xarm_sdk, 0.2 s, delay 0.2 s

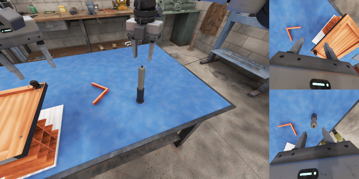R 514 -32 1044, 1 0 -100, -42 -91 -1, 52. L 386 287 1071, 0 0 -100, -71 71 0, 70. Base. Head 0 45. Camera 121 0 1249, 71 0 -71, 0 -100 0
right.set_servo_cartesian([514.4, -31.7, 1043.8, -179.6, -0.5, -24.8])
right.set_gripper_position(400)
left.set_servo_cartesian([385.7, 286.7, 1071.3, 179.8, -0.1, -134.9])
left.set_gripper_position(540)
base.move(0.0, 0.0, 0.0)
head.move(-0.1, 45.0)

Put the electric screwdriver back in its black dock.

finish()
